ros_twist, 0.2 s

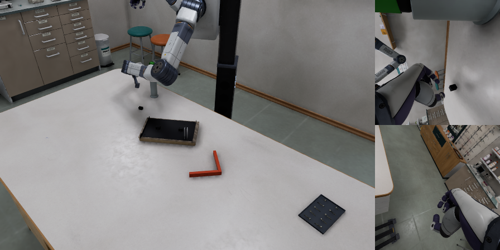R 549 -300 340, 0 0 -100, 99 17 0, 9, tips 17 30 106, 18 65 108, 6 44 74, -10 40 66, -21 39 59. L 421 137 62, 56 -52 -64, 68 73 0, 15, tips 15 -26 124, 15 -68 125, 6 -44 74, -10 -40 66, -21 -39 59. Base. Camera -231 1634 856, 18 -79 -59, -98 -22 0

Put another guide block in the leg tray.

right_twist: {linear: {x: 0.000, y: 0.000, z: 0.000}, angular: {x: 0.00, y: 0.00, z: 0.00}}
right_gripper: {position: 0.010}
right_thumb: {thumb_x: 0.000, thumb_y: 0.000, thumb_z: 0.000}
right_index: {index_x: 0.000, index_y: 0.000, index_z: 0.000}
right_middle: {middle_x: 0.000, middle_y: 0.000, middle_z: 0.000}
right_ring: {ring_x: 0.000, ring_y: 0.000, ring_z: 0.000}
right_little: {little_x: 0.000, little_y: 0.000, little_z: 0.000}
left_twist: {linear: {x: 0.000, y: 0.000, z: -0.062}, angular: {x: 0.00, y: 0.00, z: 0.00}}
left_gripper: {position: 0.015}
left_thumb: {thumb_x: 0.000, thumb_y: 0.000, thumb_z: 0.000}
left_index: {index_x: 0.000, index_y: 0.000, index_z: 0.000}
left_middle: {middle_x: 0.000, middle_y: 0.000, middle_z: 0.000}
left_ring: {ring_x: 0.000, ring_y: 0.000, ring_z: 0.000}
left_little: {little_x: 0.000, little_y: 0.000, little_z: 0.000}
cmd_vel: {linear: {x: 0.000, y: 0.000}, angular: {z: 0.00}}
